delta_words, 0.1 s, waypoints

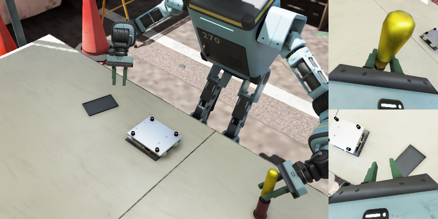R -199 993 1285, -6 82 -57, -99 1 11, 35. L 336 994 705, -85 51 -14, -15 1 99, 35. Base. Camera 1136, 0 67 74, 100 0 0

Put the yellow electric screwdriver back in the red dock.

R right 0 tipaway 0 L right 1 down 6 tipaway 0 close 9 B500500500
